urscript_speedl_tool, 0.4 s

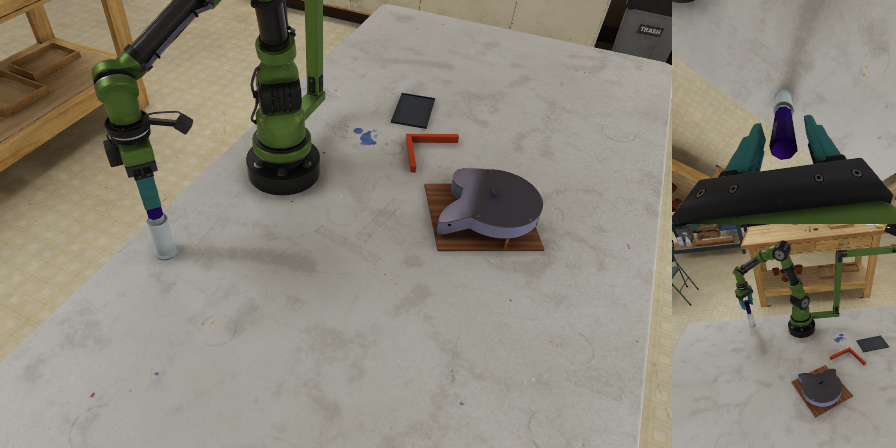R -331 648 736, 0 100 0, 42 0 -91, 56. Camera 811, 1 70 71, 100 -1 0

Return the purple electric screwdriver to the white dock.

speedl(in_tool([-0.001, -0.001, -0.079, 0.00, 0.00, 0.00]), a=5)
rq_move(104)
